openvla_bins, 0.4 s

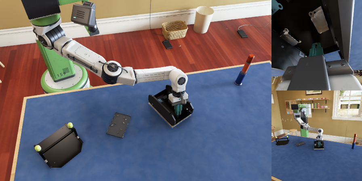R 241 123 1251, 9 84 54, 95 -24 21, 5. Base. Camera 1819, 0 -66 -75

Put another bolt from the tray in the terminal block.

128 127 128 129 128 128 55 128 128 128
